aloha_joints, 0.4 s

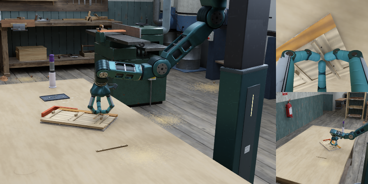R joints -64 42 56 -40 -99 -91, 368 431 38, 0 0 -100, -85 52 0, 11, tips 0 -14 134, 13 8 135, -11 6 134. Torso joints 623. Base. Camera -926 1497 593, 68 -69 -26, -71 -71 3
[-1.116, 0.733, 0.976, -0.704, -1.733, -1.590, 0.08, 0.000, -0.014, 0.134, 0.013, 0.008, 0.135, -0.011, 0.006, 0.134, 0.623, 0.000, 0.000, 0.000]

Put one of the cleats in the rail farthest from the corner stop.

[-1.122, 0.742, 0.902, -0.704, -1.706, -1.537, 0.08, 0.000, -0.015, 0.135, 0.013, 0.007, 0.135, -0.012, 0.006, 0.134, 0.623, 0.000, 0.000, 0.000]
